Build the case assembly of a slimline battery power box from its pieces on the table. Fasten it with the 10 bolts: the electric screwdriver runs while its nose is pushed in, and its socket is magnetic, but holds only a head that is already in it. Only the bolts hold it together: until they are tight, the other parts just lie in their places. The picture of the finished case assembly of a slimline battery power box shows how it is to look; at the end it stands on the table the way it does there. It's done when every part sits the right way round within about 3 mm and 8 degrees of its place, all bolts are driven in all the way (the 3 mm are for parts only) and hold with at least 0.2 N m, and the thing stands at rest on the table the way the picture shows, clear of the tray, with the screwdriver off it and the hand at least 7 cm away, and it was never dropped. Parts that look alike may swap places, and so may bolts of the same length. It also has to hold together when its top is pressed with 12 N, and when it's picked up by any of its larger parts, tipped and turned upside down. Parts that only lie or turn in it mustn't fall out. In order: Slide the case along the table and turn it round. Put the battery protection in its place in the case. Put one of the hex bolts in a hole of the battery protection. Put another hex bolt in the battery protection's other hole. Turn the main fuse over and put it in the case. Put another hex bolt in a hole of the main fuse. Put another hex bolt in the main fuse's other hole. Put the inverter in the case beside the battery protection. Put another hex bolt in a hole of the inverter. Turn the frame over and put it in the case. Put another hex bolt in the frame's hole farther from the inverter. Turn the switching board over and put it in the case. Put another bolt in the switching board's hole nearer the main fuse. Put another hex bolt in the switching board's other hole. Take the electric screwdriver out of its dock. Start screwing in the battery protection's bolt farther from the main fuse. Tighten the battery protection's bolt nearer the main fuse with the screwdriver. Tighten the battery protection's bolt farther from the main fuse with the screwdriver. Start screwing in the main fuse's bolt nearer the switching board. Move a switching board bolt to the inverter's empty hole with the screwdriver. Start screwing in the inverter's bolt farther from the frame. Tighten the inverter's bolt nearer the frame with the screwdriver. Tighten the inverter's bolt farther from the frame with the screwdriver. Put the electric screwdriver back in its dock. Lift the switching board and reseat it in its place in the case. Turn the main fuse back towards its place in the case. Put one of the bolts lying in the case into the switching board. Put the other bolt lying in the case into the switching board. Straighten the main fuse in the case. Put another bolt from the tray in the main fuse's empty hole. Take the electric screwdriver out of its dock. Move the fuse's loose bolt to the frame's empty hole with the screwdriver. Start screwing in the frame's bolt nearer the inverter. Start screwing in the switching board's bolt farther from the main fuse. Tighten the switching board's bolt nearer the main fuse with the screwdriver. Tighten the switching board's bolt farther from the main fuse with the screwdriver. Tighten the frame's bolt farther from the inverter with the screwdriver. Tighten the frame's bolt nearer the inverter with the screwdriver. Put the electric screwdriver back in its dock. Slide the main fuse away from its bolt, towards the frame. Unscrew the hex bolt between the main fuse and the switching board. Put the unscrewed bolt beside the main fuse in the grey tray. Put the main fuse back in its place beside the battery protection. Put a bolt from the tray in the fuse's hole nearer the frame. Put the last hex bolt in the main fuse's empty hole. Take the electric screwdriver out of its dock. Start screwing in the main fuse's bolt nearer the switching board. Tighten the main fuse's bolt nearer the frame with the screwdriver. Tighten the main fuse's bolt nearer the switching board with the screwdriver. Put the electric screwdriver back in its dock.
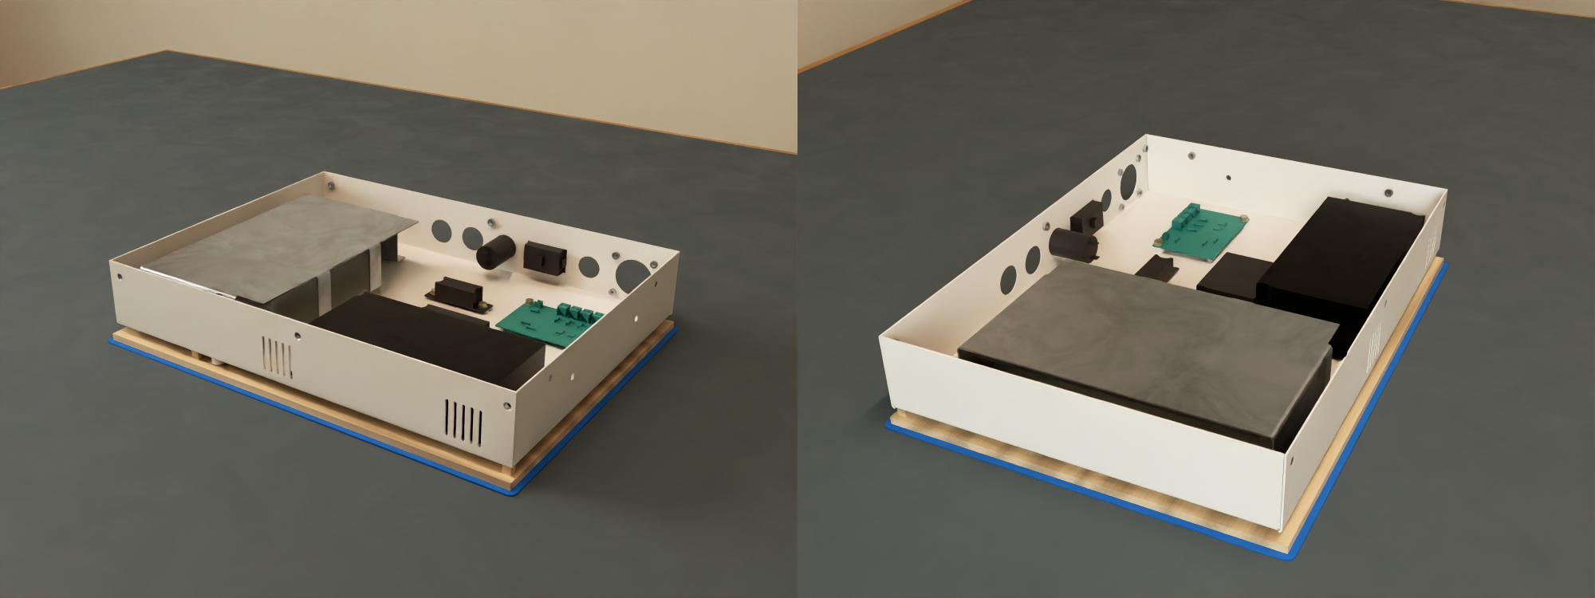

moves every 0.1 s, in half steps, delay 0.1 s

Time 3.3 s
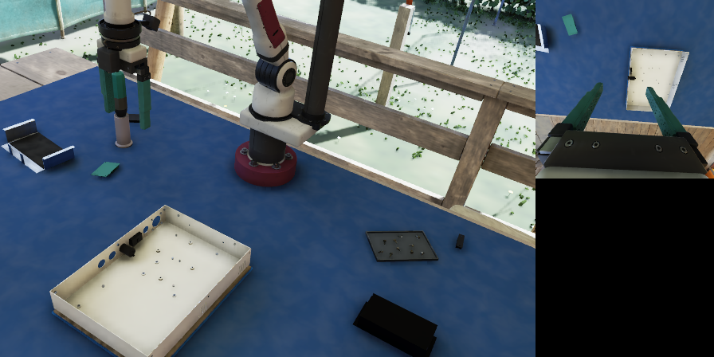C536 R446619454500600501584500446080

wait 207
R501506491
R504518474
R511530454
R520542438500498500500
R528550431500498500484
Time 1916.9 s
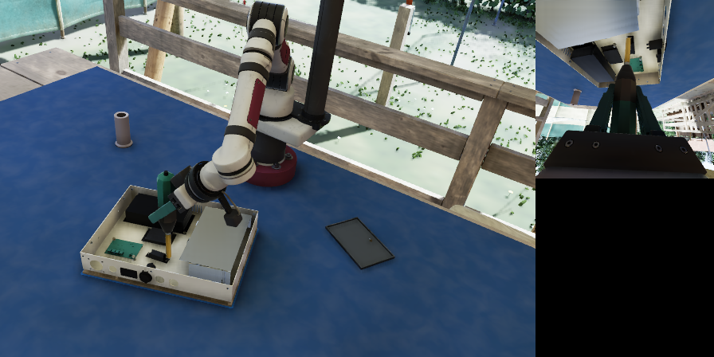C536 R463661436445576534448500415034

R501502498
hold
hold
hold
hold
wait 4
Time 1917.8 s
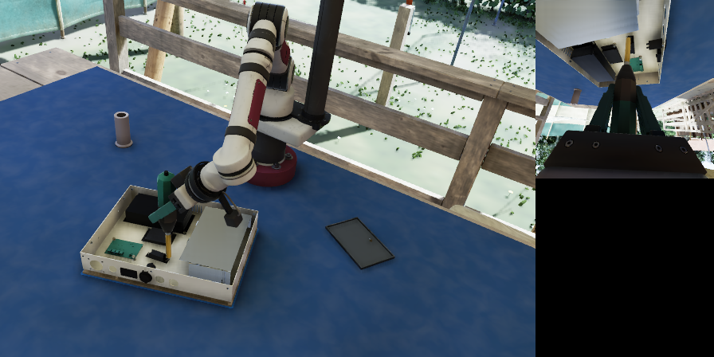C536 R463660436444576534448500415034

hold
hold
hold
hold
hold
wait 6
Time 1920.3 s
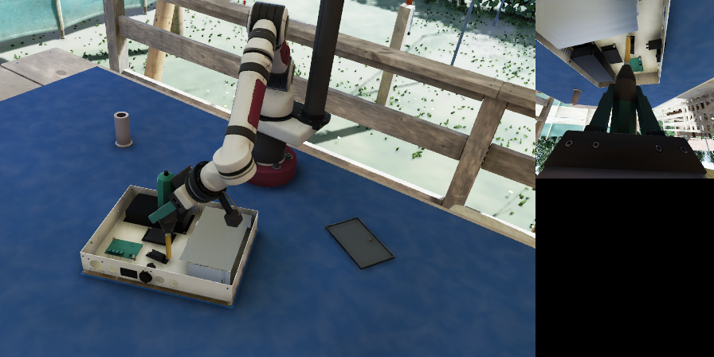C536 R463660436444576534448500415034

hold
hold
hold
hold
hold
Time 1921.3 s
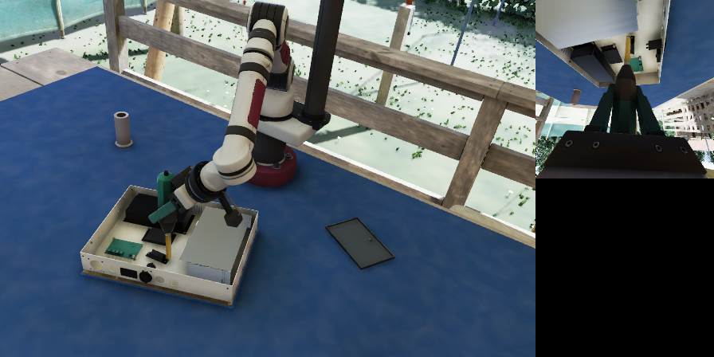C536 R463660436444576534448500415034

hold
hold
hold
hold
hold
hold
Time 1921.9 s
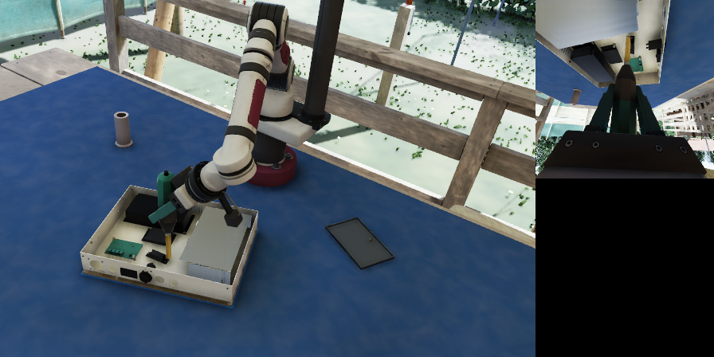C536 R463660436444576534448500415034

hold
hold
hold
hold
hold
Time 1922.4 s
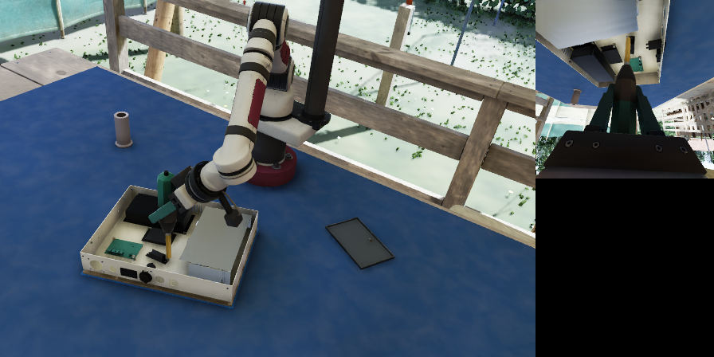C536 R463660436444576534448500415034

hold
hold
hold
hold
hold
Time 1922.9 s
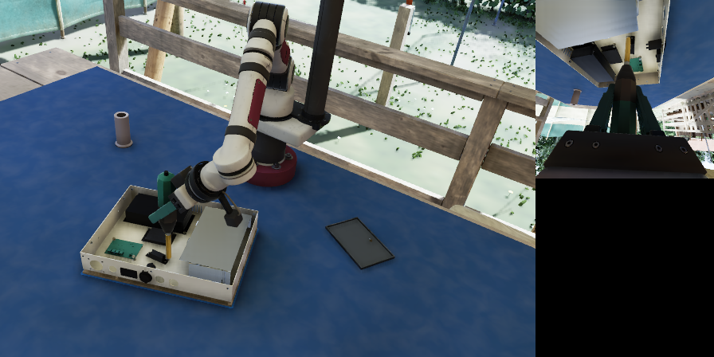C536 R463660436445576534448500415034

hold
hold
hold
hold
hold
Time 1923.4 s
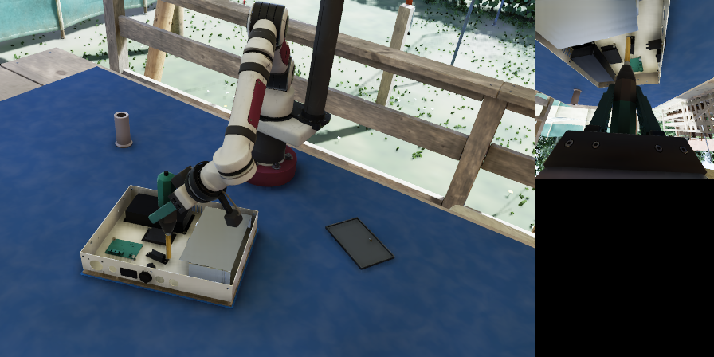C536 R463660436445576534448500415034

hold
hold
hold
hold
hold
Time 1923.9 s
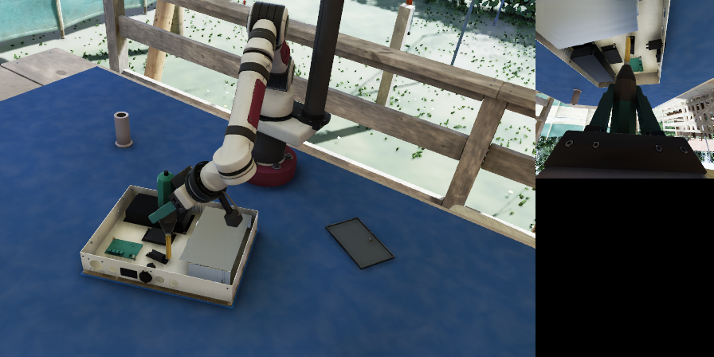C536 R463660436445576534448500415034

hold
hold
hold
hold
hold
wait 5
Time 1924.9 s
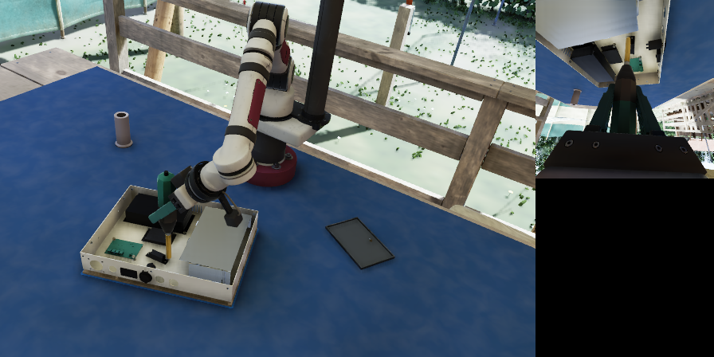C536 R463660436445576534448500415034

hold
hold
hold
hold
hold
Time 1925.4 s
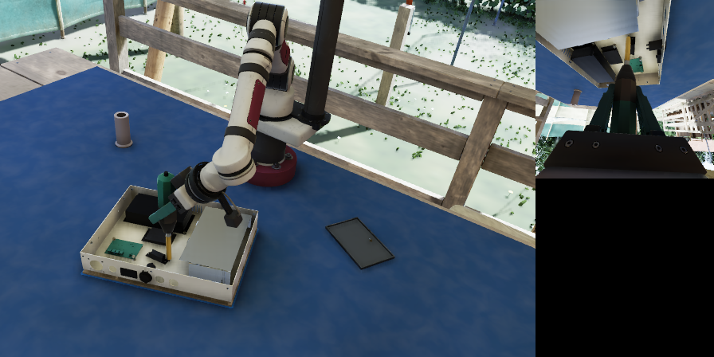C536 R463661436445576534448500415034

hold
hold
hold
hold
hold
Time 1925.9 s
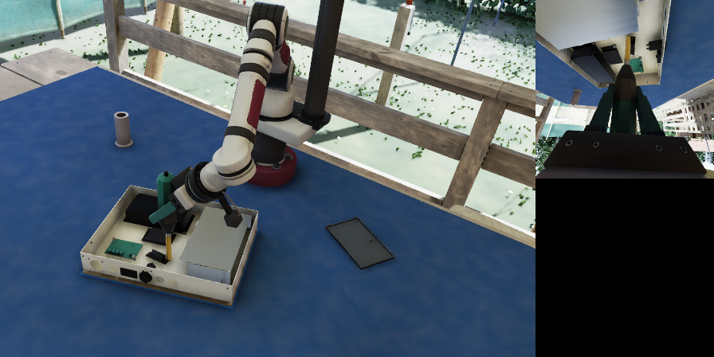C536 R463661436445576534448500415034

hold
hold
hold
hold
hold
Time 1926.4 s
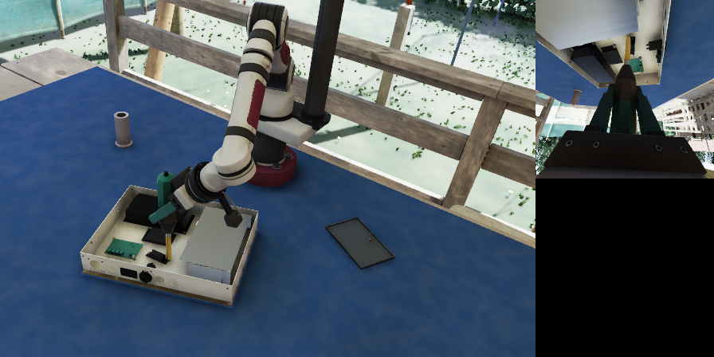C536 R463661436445576534448500415034

hold
hold
hold
hold
hold
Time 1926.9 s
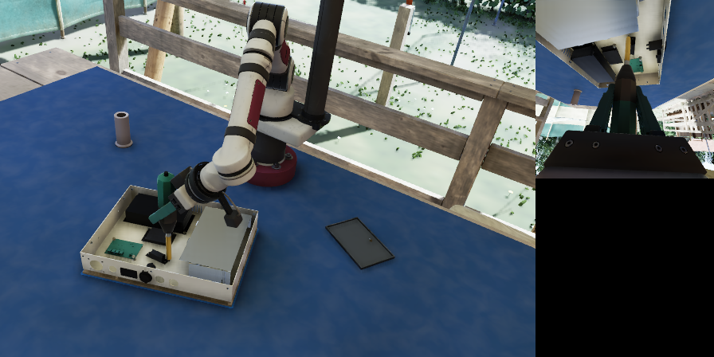C536 R463661436445576534448500415034

hold
hold
hold
hold
hold
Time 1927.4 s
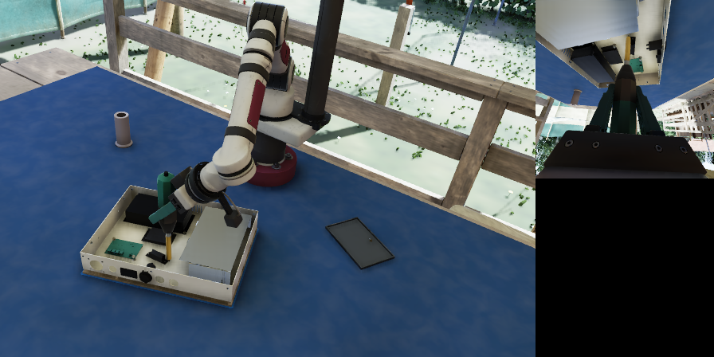C536 R463661436445576534448500415034

hold
hold
hold
hold
hold
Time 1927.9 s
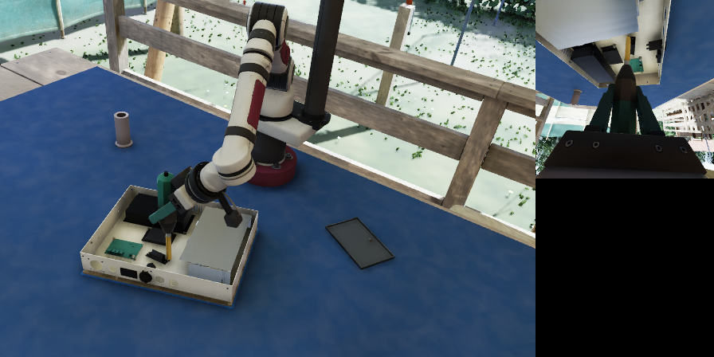C536 R463661436445576534448500415034

hold
hold
hold
hold
hold
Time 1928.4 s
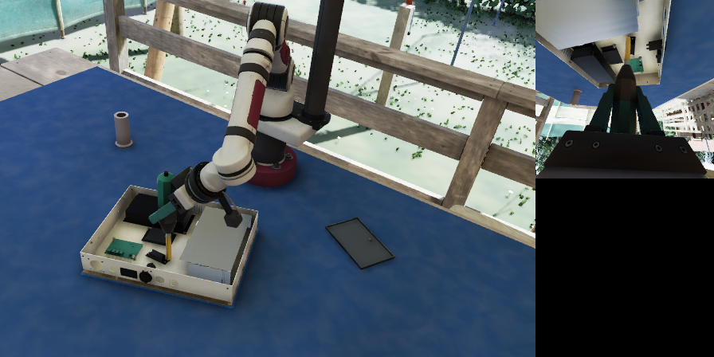C536 R463661436445576534448500415034

hold
hold
hold
hold
hold
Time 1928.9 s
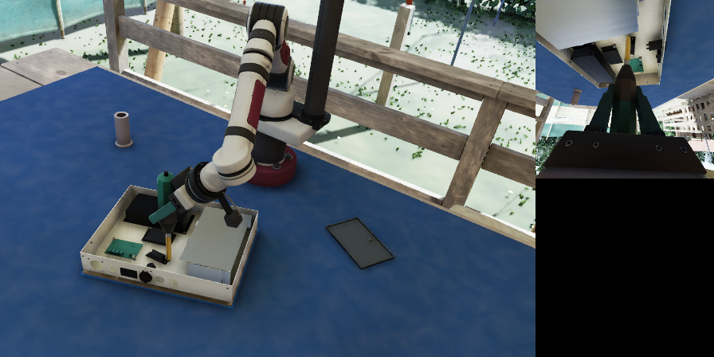C536 R463661436445576534448500415034

hold
hold
hold
hold
hold
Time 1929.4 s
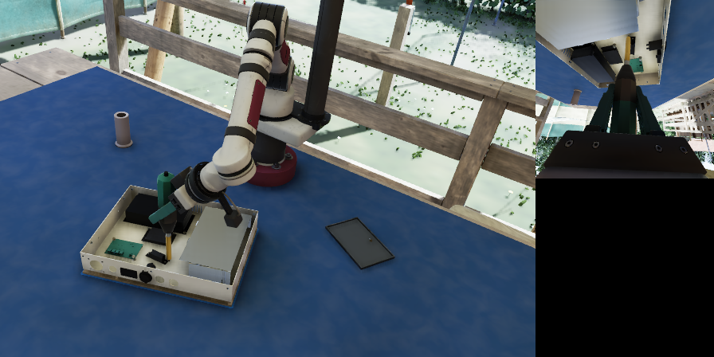C536 R463661436445576534448500415034

hold
hold
hold
hold
hold
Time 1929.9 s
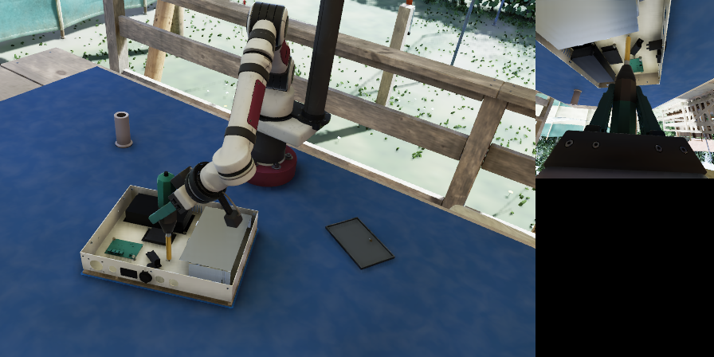C536 R463661436445576534448500415034

hold
hold
hold
hold
hold
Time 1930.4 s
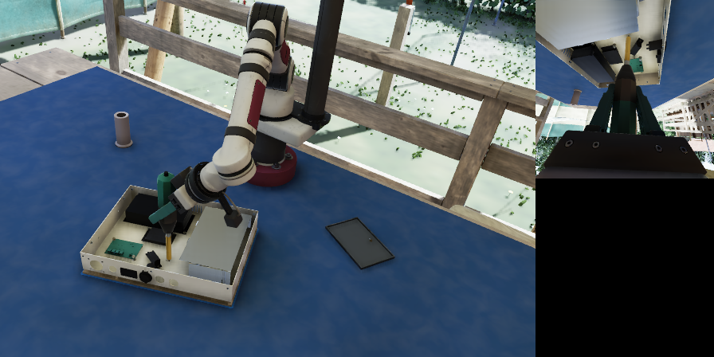C536 R463661436445576534448500415034

hold
hold
hold
hold
hold
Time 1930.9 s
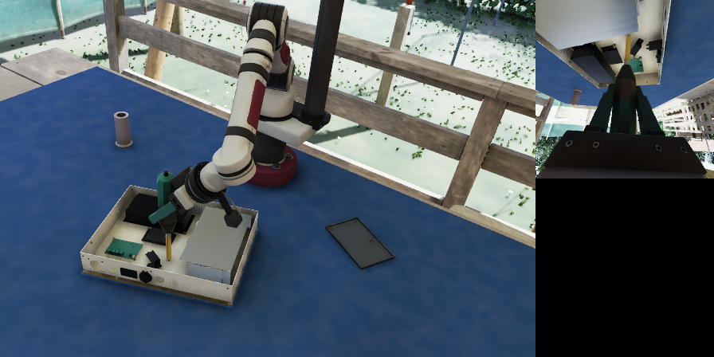C536 R463661436445576534448500415034

hold
hold
hold
hold
hold
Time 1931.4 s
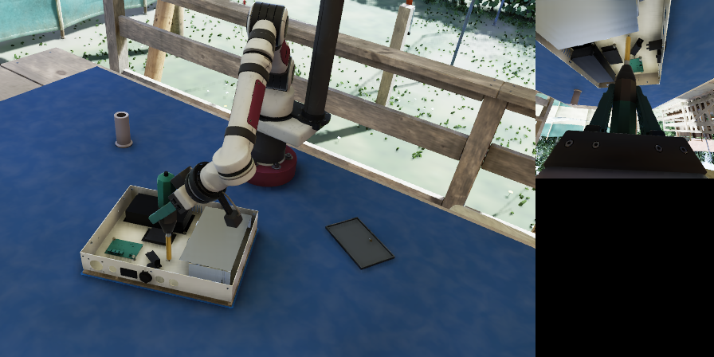C536 R463661436445576534448500415034

hold
hold
hold
hold
hold
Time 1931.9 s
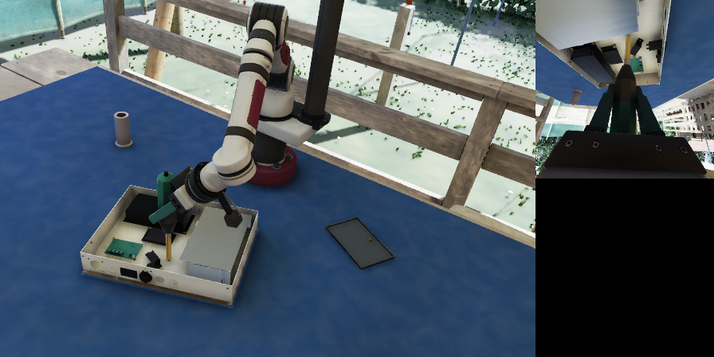C536 R463661436445576534448500415034

hold
hold
hold
hold
hold
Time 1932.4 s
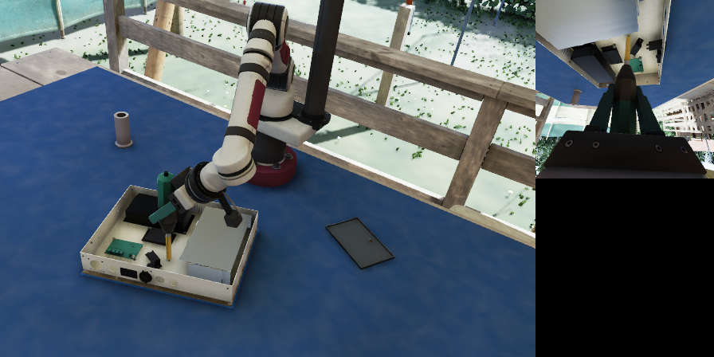C536 R463661436445576534448500415034

hold
hold
hold
hold
hold
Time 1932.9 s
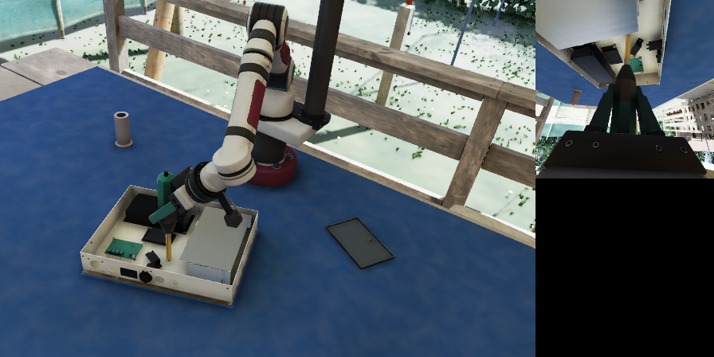C536 R463661436445576534448500415034

hold
hold
hold
R500496500
R500486500
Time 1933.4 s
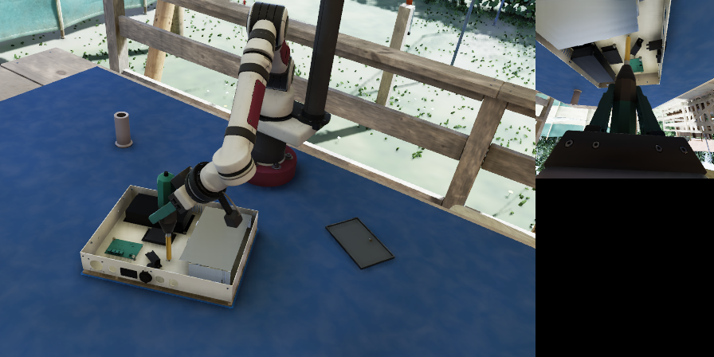C536 R463661436445576534448500415034

R500478500
R503474500
R502476501
R500478503
R499482504
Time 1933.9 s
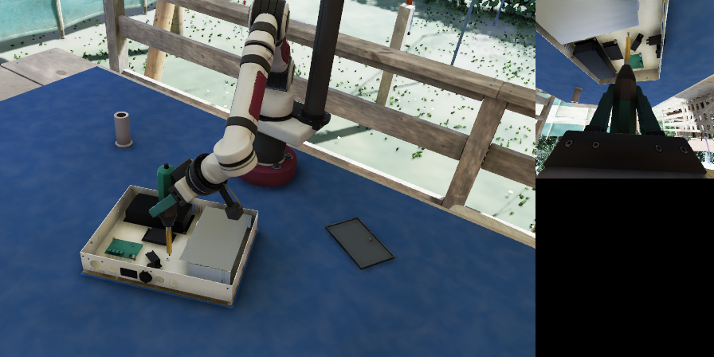C536 R464656436445576534448500415034

hold
R500496500
hold
hold
hold
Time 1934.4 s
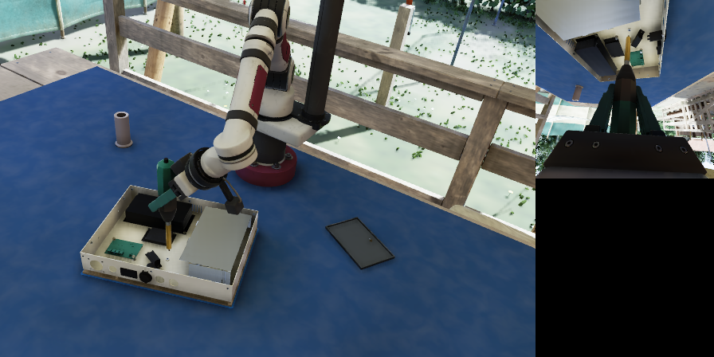C536 R463654437445576534448500415034

hold
hold
hold
hold
hold
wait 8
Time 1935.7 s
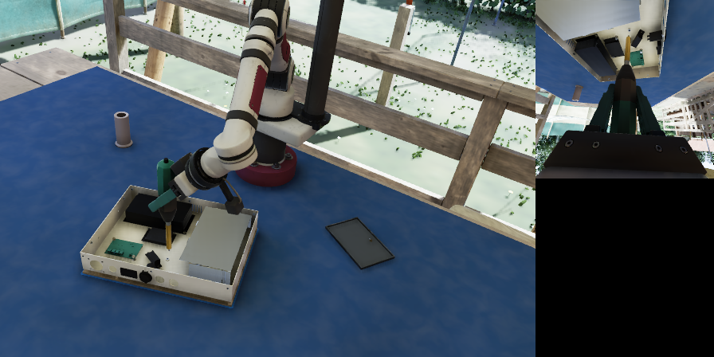C536 R463654437445576534448500415034

hold
hold
hold
hold
hold
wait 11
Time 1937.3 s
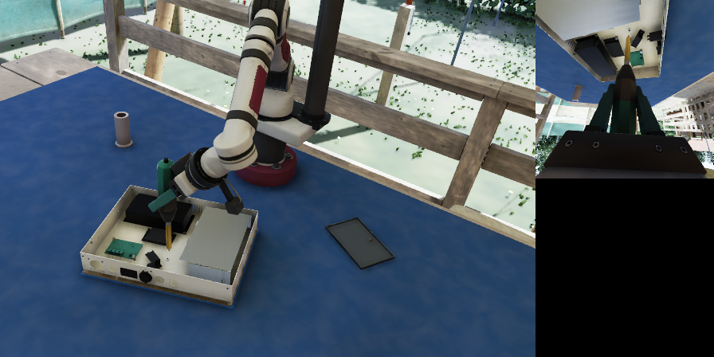C536 R463654437445576534448500415034

hold
hold
hold
hold
hold
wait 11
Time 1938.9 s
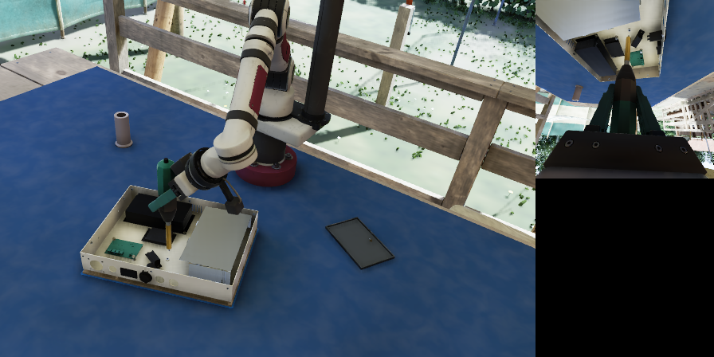C536 R463654437445576534448500415034

hold
hold
hold
hold
hold
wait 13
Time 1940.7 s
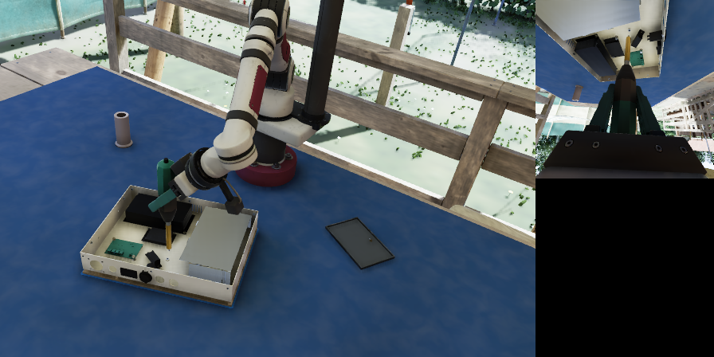C536 R463654437445576534448500415034

hold
hold
hold
hold
hold
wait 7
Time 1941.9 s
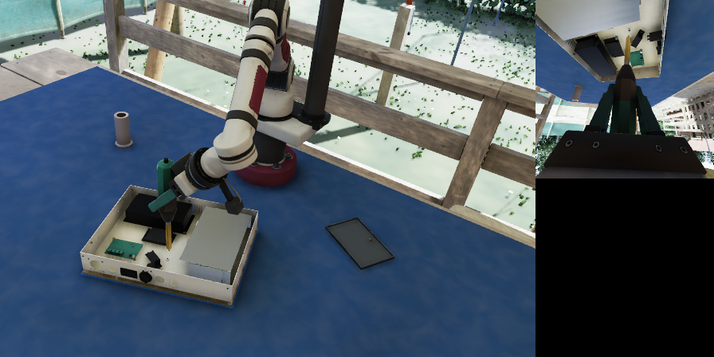C536 R463654437445576534448500415034

hold
hold
hold
hold
hold
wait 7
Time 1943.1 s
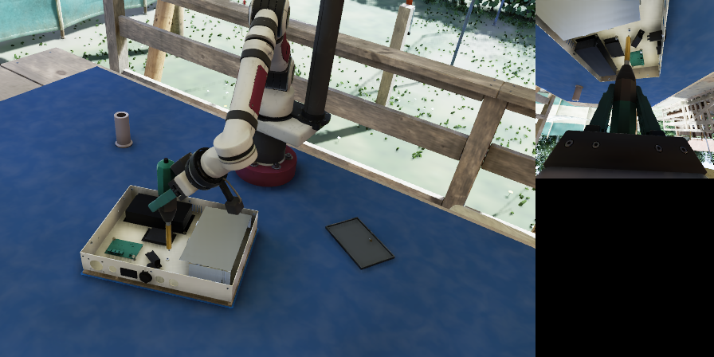C536 R463654437445576534448500415034

hold
hold
hold
hold
hold
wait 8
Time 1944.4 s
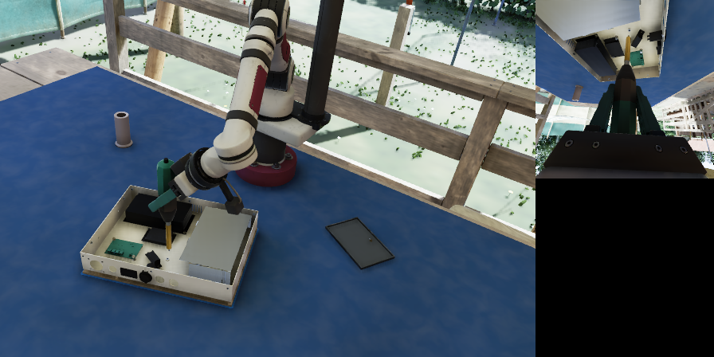C536 R463654437445576534448500415034

hold
hold
hold
hold
hold
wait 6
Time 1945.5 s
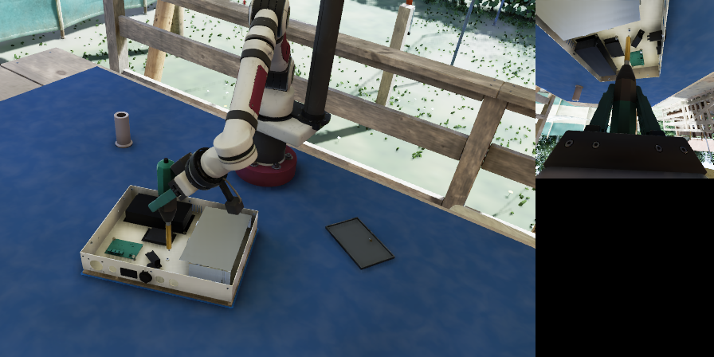C536 R463654437445576534448500415034

hold
hold
hold
hold
hold
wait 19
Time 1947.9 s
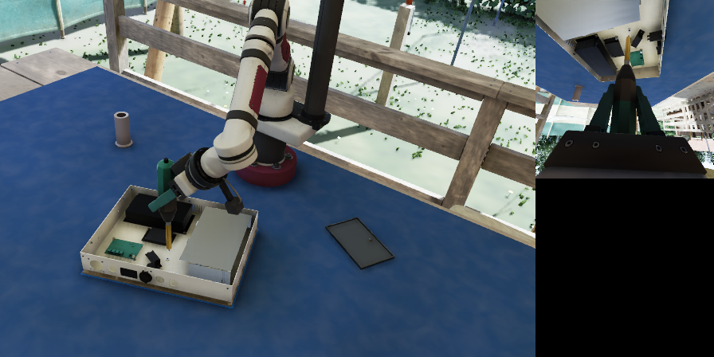C536 R463654437445576534448500415034

R502496501
R506482502500498500500
R513470507500496500500
R528468520500492500500
R541472535500488500500
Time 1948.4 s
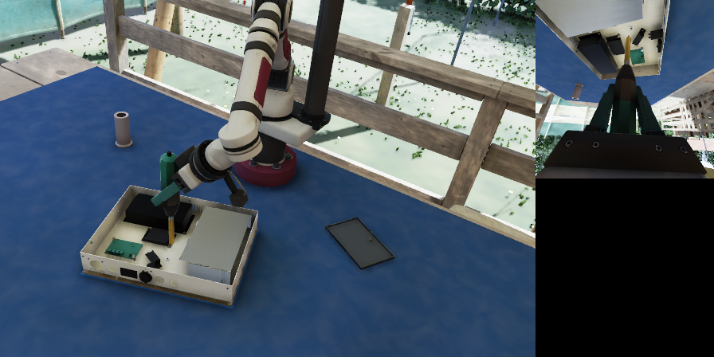C536 R465650438444576532450500413034

R550476546502486501500
R555478557503486500500
R553482563501486498500
R548486567501488498500
R541490569501488498500
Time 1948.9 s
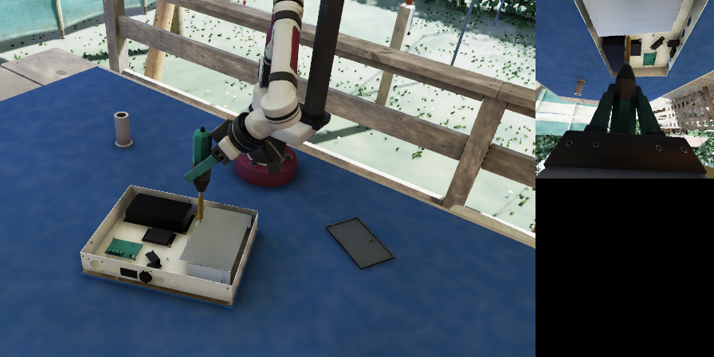C536 R479644452439576523463499407034

R537496569501488498500
R531500562501488498500
R523504554503492500500
R514510535503496500500
R507514517501498498500
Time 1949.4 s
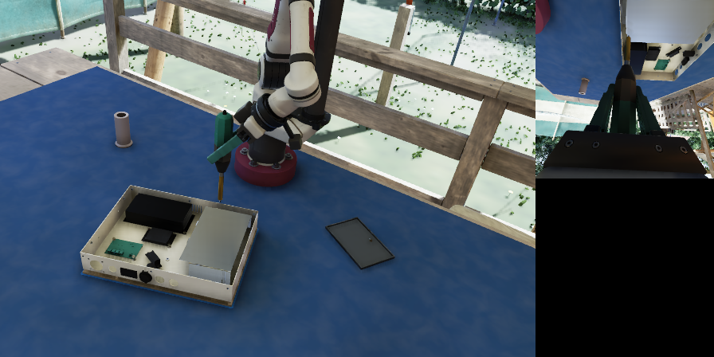C536 R487645468437576517473499404034

R504510508
hold
hold
hold
hold
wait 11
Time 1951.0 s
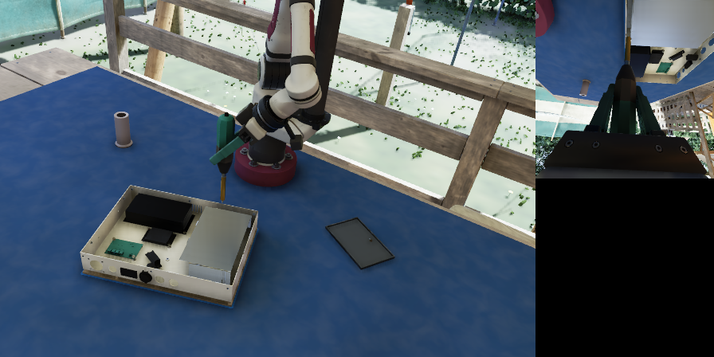C536 R488646469438576517474500403034

hold
hold
hold
hold
hold
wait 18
